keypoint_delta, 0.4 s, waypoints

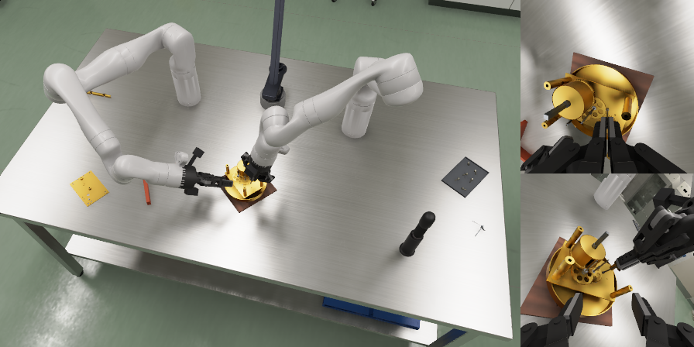R -133 1146 736, 88 45 15, 44 -65 -63, 61. L -33 1134 750, -21 97 15, 74 26 -63, 1. Camera 1235, -1 83 56, 100 1 0

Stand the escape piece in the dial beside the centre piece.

L500503500497499503504501497
